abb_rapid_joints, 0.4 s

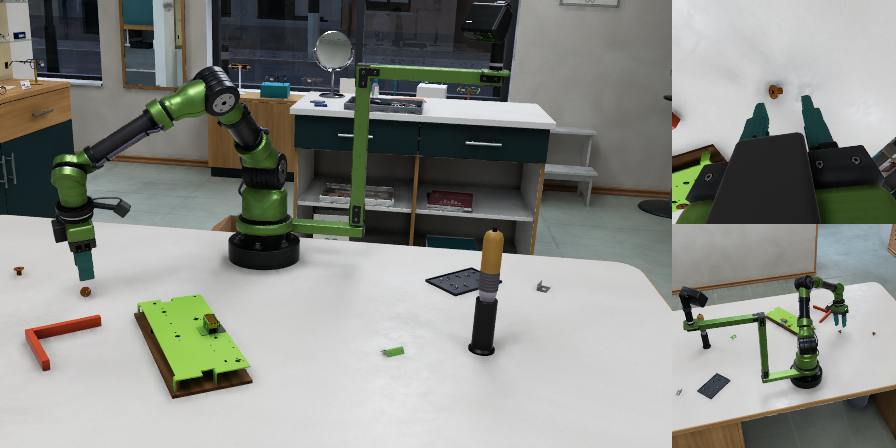R joints 7 45 -46 94 0 73 -21, 300 -305 65, -26 -7 -96, -80 -55 25, 43. Camera 1586 345 612, -95 -10 -31, -12 99 4
MoveAbsJ [7.0,45.0,-46.3,93.8,-0.4,72.6,-20.7], vmax, fine, tool0;
g_MoveTo 43.1;

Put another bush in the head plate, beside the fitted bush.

MoveAbsJ [7.0,54.1,-43.2,81.5,-18.9,89.5,-40.2], vmax, fine, tool0;
